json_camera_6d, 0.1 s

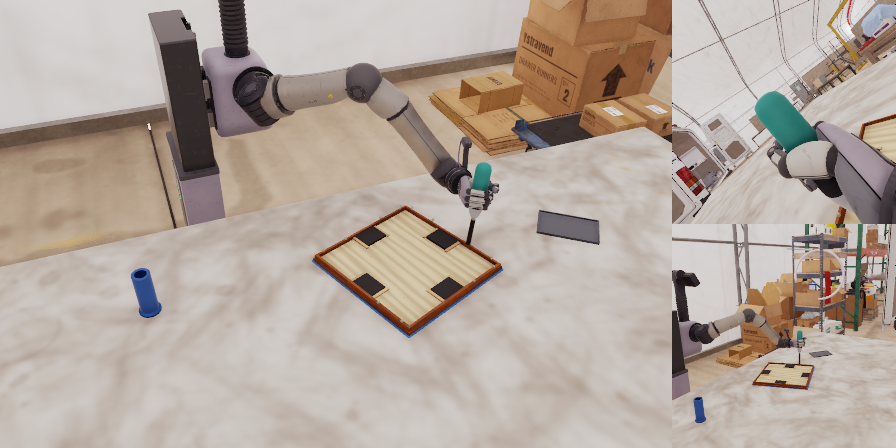R 360 -58 1280, 84 25 -48, -54 44 -72, 0, tips 30 50 88, 16 28 65, 4 26 63, -7 23 59. Base. Camera 914, 0 -79 -61
{"arm": {"position": [0.360, -0.058, 1.280], "rotation": [-0.029, -0.861, -0.509, -0.537, 0.442, -0.718], "gripper": 0.000, "thumb": [0.030, 0.050, 0.088], "index": [0.016, 0.028, 0.065], "middle": [0.004, 0.026, 0.063], "ring": [-0.007, 0.023, 0.059]}, "base": [0.000, 0.000, 0.000]}

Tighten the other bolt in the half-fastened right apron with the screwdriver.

{"arm": {"position": [0.360, -0.060, 1.279], "rotation": [-0.037, -0.861, -0.507, -0.540, 0.444, -0.715], "gripper": 0.000, "thumb": [0.029, 0.060, 0.082], "index": [0.016, 0.036, 0.042], "middle": [0.004, 0.040, 0.047], "ring": [-0.009, 0.035, 0.042]}, "base": [0.000, 0.000, 0.000]}
